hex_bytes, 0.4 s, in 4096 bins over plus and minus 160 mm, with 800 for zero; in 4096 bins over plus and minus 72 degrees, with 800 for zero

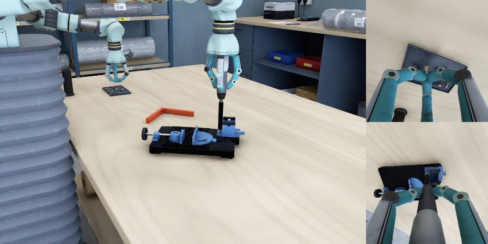R 111 263 1037, 0 100 0, 74 1 -68, 22, tips 0 -19 146, 17 10 146, -16 10 146. L -308 399 1645, 0 100 0, 98 0 -21, 1, tips 0 8 133, 8 -5 133, -6 -4 131. Base. Camera 438, 0 34 94, 100 1 0

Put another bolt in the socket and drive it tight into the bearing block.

800800800800800800F1E8008017FF8008008008008008006568C25B37627AE878FFF800800800800800800800800800800800800
